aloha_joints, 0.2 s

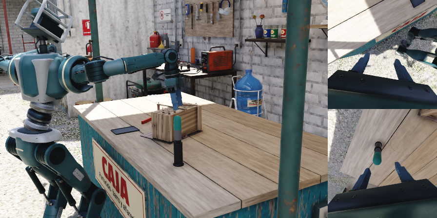R joints 74 123 -70 89 -87 90 -142, 156 -705 267, 5 -14 -99, 94 33 0, 69. L joints 105 82 -90 114 -70 87 -36, 391 323 274, 11 -32 -94, -94 -34 0, 69. Torso joints 369. Base. Camera -1024 -1475 599, 79 56 -24, 57 -82 -3
[1.831, 1.426, -1.569, 1.989, -1.224, 1.514, -0.629, 0.63, 1.296, 2.150, -1.219, 1.553, -1.518, 1.565, -2.475, 0.63, 0.369, 0.000, 0.000, 0.000]

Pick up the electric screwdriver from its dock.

[1.830, 1.425, -1.569, 1.988, -1.224, 1.514, -0.628, 0.63, 1.310, 2.184, -1.237, 1.550, -1.513, 1.546, -2.598, 0.63, 0.369, 0.000, 0.000, 0.000]
